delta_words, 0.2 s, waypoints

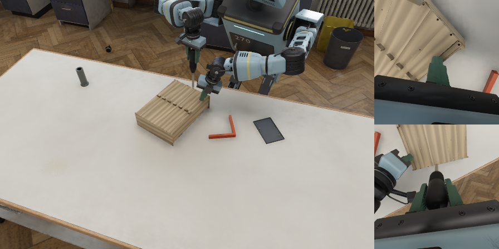R 12 829 1141, 0 100 0, -80 0 60, 36. L 55 996 1046, -34 94 4, 93 34 -11, 0. Base. Camera 1107, -1 75 66, 100 2 0

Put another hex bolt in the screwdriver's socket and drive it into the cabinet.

R left 1 up 1 away 1 close 36 L right 0 B500500500
